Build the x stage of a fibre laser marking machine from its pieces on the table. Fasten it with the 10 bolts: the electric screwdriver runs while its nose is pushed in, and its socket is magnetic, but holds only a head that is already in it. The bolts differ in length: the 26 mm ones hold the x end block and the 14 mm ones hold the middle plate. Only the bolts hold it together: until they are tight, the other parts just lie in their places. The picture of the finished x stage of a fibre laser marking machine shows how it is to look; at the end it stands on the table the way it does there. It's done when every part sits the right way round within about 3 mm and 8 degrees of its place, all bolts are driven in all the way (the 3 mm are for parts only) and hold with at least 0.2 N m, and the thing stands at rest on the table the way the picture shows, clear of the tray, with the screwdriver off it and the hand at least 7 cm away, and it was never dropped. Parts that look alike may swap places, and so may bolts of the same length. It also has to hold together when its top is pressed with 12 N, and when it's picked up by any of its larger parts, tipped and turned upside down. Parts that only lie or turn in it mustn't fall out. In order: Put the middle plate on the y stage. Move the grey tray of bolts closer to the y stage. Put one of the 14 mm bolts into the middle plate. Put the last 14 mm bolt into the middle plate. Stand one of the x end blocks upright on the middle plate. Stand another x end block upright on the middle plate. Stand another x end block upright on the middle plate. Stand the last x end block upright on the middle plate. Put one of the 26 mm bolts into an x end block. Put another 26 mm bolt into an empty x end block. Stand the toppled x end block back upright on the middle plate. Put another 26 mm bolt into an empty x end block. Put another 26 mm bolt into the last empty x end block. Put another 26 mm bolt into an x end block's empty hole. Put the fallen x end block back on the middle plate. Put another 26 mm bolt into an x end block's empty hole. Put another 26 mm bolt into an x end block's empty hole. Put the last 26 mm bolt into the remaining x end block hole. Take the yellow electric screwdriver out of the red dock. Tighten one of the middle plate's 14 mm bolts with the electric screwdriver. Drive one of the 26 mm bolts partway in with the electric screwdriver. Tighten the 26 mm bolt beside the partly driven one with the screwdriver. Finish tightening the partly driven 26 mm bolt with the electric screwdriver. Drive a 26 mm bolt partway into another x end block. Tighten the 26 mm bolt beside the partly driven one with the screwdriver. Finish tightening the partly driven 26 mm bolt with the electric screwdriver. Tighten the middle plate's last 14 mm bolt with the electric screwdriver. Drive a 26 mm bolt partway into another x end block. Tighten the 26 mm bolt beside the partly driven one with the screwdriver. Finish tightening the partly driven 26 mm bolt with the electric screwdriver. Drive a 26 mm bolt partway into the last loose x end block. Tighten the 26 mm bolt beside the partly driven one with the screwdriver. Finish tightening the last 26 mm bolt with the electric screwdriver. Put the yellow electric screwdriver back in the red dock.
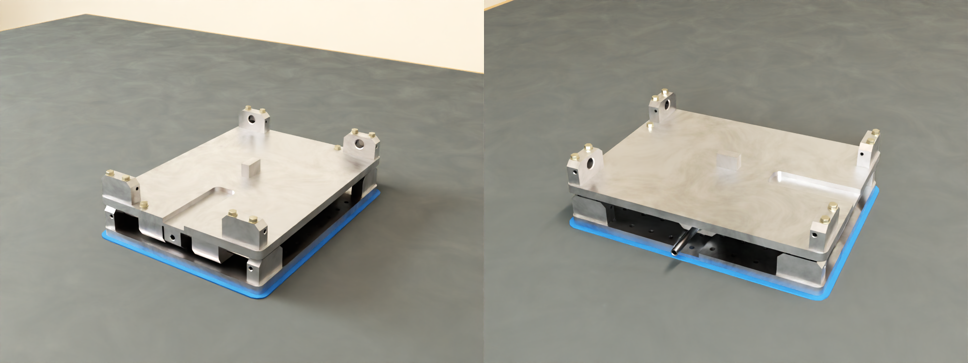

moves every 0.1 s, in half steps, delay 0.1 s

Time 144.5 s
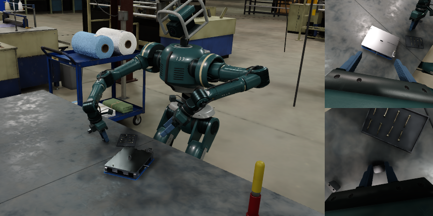C520 R429702672531593521556500417031e420634734 L505653597434574510515500599090e608594621

hold
hold
hold
hold
R500502500
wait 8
R500500500
R500498500500502500500
R500492500500508502500
R500484498500520504500
R498482498498534504500
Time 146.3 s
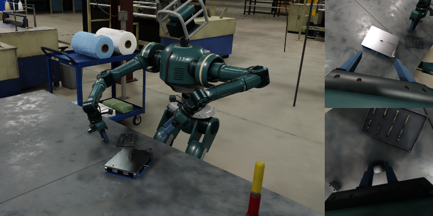C520 R429701672531593521554501416031e420634734 L505653597434574510515500599090e608594621

R500484496498544504500
R500490498498550504500
R500494498498554502500
R500498498498554500500
